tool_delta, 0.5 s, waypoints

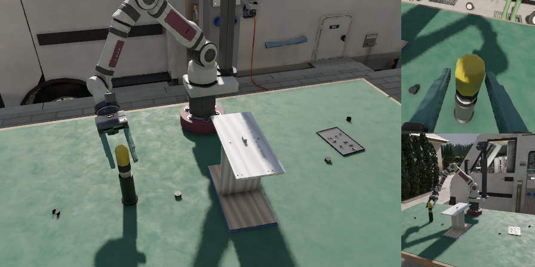R -205 592 705, 36 53 -77, -91 1 -42, 50. Camera 745, 0 58 81, 100 0 0

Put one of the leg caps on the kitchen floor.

R511500481
